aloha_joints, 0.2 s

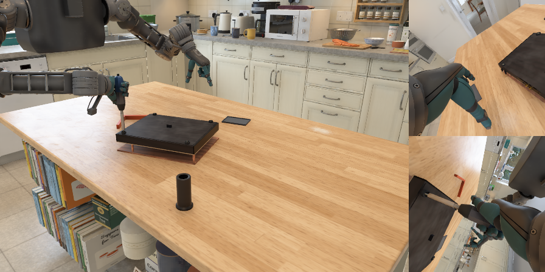R joints 49 41 -62 91 -47 67 17, 482 -17 209, 31 89 -33, -95 32 -3, 0, tips 65 96 78, 21 32 75, 5 29 62, -11 30 63. L joints 3 52 -6 129 32 -84 43, 471 329 189, 0 0 -100, -98 -18 0, 72, tips 15 13 123, 15 -106 124, 6 -44 75, -10 -40 66. Torso joints 362. Base. Camera 1432 -708 521, -62 69 -38, 75 67 -1
[0.049, 0.907, -0.113, 2.252, 0.552, -1.467, 0.747, 0.75, 0.015, 0.013, 0.123, 0.015, -0.106, 0.124, 0.006, -0.044, 0.075, -0.010, -0.040, 0.066, 0.853, 0.711, -1.085, 1.590, -0.823, 1.175, 0.289, 0.00, 0.065, 0.096, 0.078, 0.021, 0.032, 0.075, 0.005, 0.029, 0.062, -0.011, 0.030, 0.063, 0.362, 0.000, 0.000, 0.000]

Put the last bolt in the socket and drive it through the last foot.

[0.050, 0.907, -0.114, 2.252, 0.552, -1.467, 0.747, 0.75, 0.015, 0.013, 0.123, 0.015, -0.106, 0.124, 0.006, -0.044, 0.075, -0.010, -0.040, 0.066, 0.859, 0.708, -1.086, 1.583, -0.824, 1.179, 0.293, 0.00, 0.065, 0.096, 0.080, 0.021, 0.032, 0.070, 0.005, 0.032, 0.058, -0.011, 0.033, 0.060, 0.362, 0.000, 0.000, 0.000]
